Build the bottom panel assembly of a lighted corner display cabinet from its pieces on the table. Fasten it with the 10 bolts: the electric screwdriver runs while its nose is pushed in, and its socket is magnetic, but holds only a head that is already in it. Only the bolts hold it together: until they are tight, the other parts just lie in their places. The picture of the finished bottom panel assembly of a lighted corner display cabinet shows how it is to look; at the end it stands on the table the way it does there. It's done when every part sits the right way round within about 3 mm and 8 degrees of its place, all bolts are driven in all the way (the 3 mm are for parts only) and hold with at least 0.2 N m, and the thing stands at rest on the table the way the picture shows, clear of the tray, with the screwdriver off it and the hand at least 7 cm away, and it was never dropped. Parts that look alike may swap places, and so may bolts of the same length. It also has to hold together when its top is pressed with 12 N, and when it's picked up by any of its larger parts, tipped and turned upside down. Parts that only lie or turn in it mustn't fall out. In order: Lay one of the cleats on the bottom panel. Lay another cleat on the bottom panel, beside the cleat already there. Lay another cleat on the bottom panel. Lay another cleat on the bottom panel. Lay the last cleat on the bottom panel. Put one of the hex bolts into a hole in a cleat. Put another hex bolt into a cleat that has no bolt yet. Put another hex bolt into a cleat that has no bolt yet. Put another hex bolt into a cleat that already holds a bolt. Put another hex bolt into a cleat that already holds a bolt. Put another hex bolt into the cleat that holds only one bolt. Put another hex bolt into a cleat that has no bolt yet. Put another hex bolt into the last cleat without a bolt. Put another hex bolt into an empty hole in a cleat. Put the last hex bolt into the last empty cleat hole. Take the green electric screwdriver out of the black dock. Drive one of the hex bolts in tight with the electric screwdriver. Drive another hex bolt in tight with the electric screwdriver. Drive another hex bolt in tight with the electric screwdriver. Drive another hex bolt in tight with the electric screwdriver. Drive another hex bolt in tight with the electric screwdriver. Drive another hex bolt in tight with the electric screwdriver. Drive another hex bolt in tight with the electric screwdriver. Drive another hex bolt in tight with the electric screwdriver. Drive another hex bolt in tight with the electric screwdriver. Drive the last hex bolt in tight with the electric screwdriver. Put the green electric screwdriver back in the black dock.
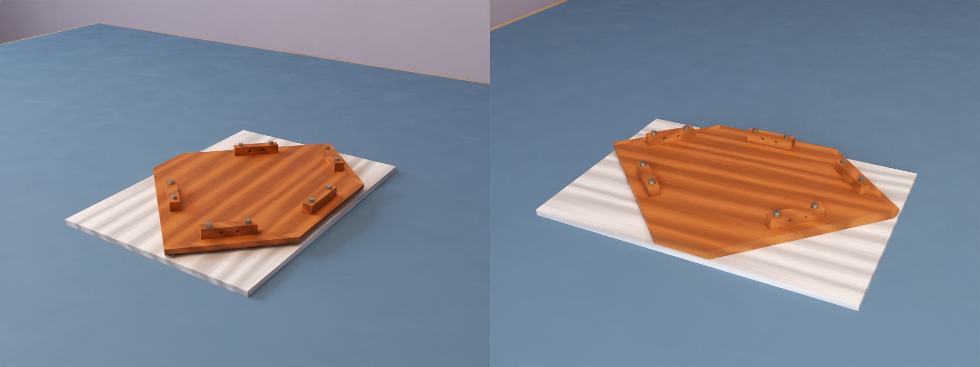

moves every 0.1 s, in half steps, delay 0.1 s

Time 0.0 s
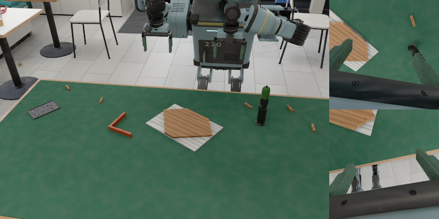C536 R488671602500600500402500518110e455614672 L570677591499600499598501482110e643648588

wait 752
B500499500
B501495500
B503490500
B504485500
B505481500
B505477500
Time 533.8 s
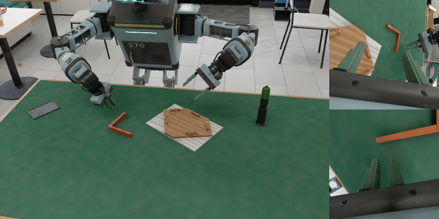C536 R428733577536589527454542422015e365673624 L522695547424561480436433538069e600666626

R394502518520516525500
R395502516518516524500
R393504515517516526500e479486514
R393504515517516526500
R395504514517514526500
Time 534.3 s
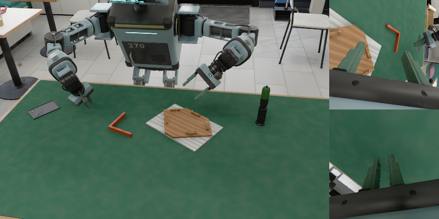C536 R398733582519590538433541438015e357669629 L522695547424561480436433538069e600666626

R395506516515514527500e489492509
R395508516514514529500
R395506516512516529500
R397510517512514529500
R395510516512514529500e498500501
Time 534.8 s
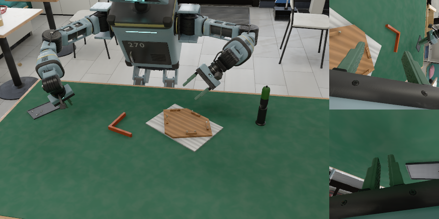C536 R369735586503587549416529454015e353668632 L522695547424561480436433538069e600666626

R395512516512514529500
R393508515512514531500
R399510515510512530500
R410514512508510528500
R430518510506508521500
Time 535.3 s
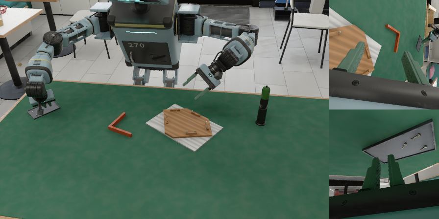C536 R340738591487580558406508468015e353671632 L522695547424561480436433538069e600666626

R451524508504506516500
R472526504501502509500
R489520501501500504500
R498514499
hold
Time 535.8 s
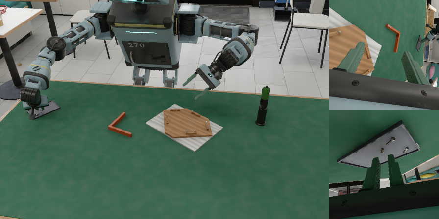C536 R331743592482577561404500472015e357677630 L522695547424561480436433538069e600666626

hold
hold
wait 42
R498504499
R498508499501502498500
R500512500
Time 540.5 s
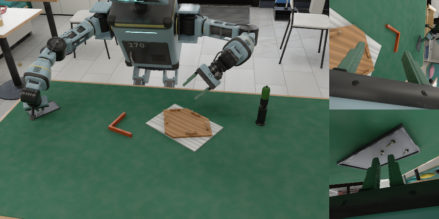C536 R331744592482577561404500472015e357677630 L522695547424561480436433538069e600666626

R500514500
R500512500
R500508500
R500504500
hold
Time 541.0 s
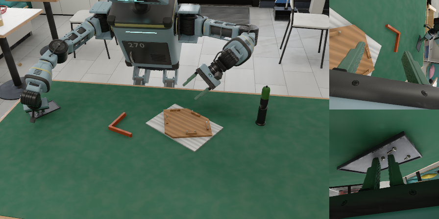C536 R331747592483577561404501472015e359680629 L522695547424561480436433538069e600666626

R502502501500500500485
hold
hold
hold
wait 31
R498496501
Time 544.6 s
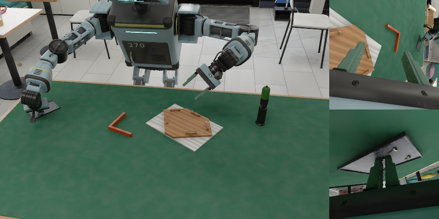C536 R331747592483577562404500472006e359680629 L522695547424561480436433538069e600666626

R500490500
R506478500498500499500e486472506
R518472501496498499500
R540474500491498495500
R561480498486498492500
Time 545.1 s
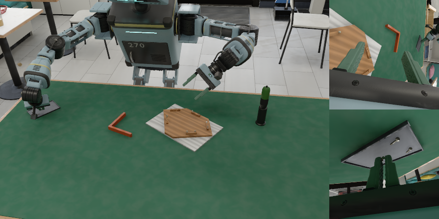C536 R334742592482578560404500471006e356675631 L522695547424561480436433538069e600666626

R583484496481496488500
R597488496477494487500e468466528
R604490494477492487500
R607490493477492487500
R607492493475494486500
